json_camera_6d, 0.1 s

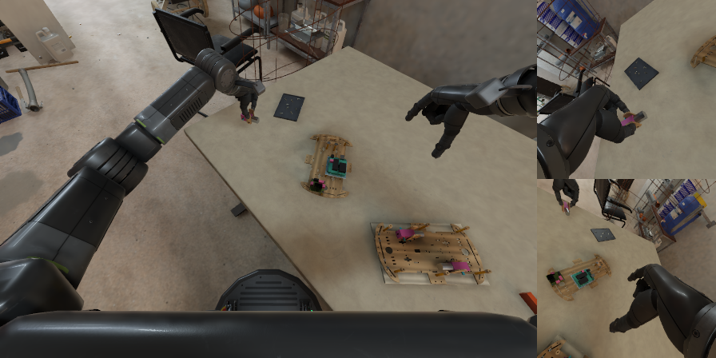R 330 -99 448, 0 52 85, -17 -84 52, 63, tips 15 -6 124, 15 100 125, 6 43 74, -10 40 66, -21 39 59. L -61 -221 692, 0 52 85, -43 77 -47, 10, tips 15 -30 124, 15 -65 125, 7 -45 63, -10 -43 56, -22 -42 51. Base. Head 0 55. Camera 587, 0 -53 -85
{"right": {"position": [0.330, -0.099, 0.448], "rotation": [-0.985, 0.149, -0.091, -0.174, -0.839, 0.516], "gripper": 0.063, "thumb": [0.015, -0.006, 0.124], "index": [0.015, 0.100, 0.125], "middle": [0.006, 0.043, 0.074], "ring": [-0.010, 0.040, 0.066], "little": [-0.021, 0.039, 0.059]}, "left": {"position": [-0.061, -0.221, 0.692], "rotation": [0.901, 0.370, -0.228, -0.435, 0.769, -0.469], "gripper": 0.010, "thumb": [0.015, -0.030, 0.124], "index": [0.015, -0.065, 0.125], "middle": [0.007, -0.045, 0.063], "ring": [-0.010, -0.043, 0.056], "little": [-0.022, -0.042, 0.051]}, "base": [0.000, 0.000, 0.000], "head": [0.001, 0.959]}

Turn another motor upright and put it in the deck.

{"right": {"position": [0.330, -0.099, 0.449], "rotation": [-0.985, 0.149, -0.091, -0.174, -0.839, 0.515], "gripper": 0.063, "thumb": [0.015, -0.007, 0.124], "index": [0.015, 0.100, 0.125], "middle": [0.006, 0.043, 0.073], "ring": [-0.010, 0.040, 0.066], "little": [-0.021, 0.039, 0.059]}, "left": {"position": [-0.061, -0.230, 0.677], "rotation": [0.900, 0.370, -0.230, -0.435, 0.767, -0.472], "gripper": 0.000, "thumb": [0.016, -0.040, 0.122], "index": [0.017, -0.053, 0.122], "middle": [0.007, -0.045, 0.063], "ring": [-0.011, -0.043, 0.056], "little": [-0.022, -0.042, 0.051]}, "base": [0.000, 0.000, 0.000], "head": [0.001, 0.959]}
